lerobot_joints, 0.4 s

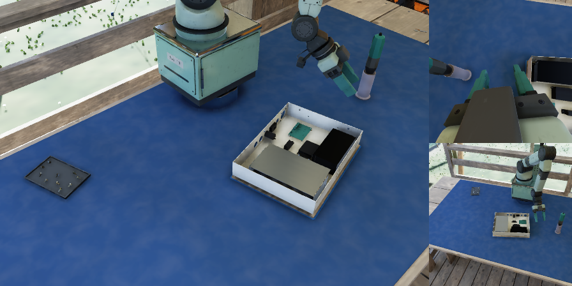R joints -43 44 -12 140 -2 -48 11, 390 200 135, 62 33 -71, 47 -88 0, 56. Camera 876 -760 830, -55 49 -68, 67 74 0
{"j1.pos": -43.0, "j2.pos": 44.2, "j3.pos": -12.0, "j4.pos": 139.9, "j5.pos": -1.9, "j6.pos": -47.8, "j7.pos": 11.4, "grip.pos": 60}

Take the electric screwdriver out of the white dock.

{"j1.pos": -58.2, "j2.pos": 44.4, "j3.pos": -9.8, "j4.pos": 136.3, "j5.pos": 13.3, "j6.pos": -45.3, "j7.pos": 9.1, "grip.pos": 60}
